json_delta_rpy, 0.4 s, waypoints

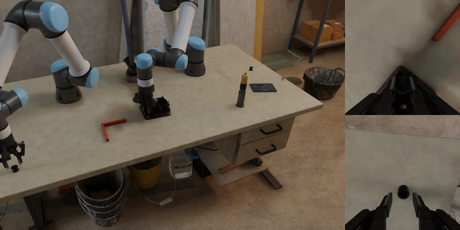R 578 -715 815, 0 0 -100, 8 -100 0, 43. L 437 -62 825, -1 1 -100, -82 -57 0, 26. Camera 1672 -469 1715, -74 33 -59, 40 91 1

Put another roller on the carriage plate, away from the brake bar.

{"right": {"position": {"x": -0.7, "y": -0.1, "z": 0.6}}, "left": {"position": {"x": -2.0, "y": -0.4, "z": -4.0}, "rotation": {"roll": -0.4, "pitch": -0.1, "yaw": 0.1}, "grip": 0.01}}
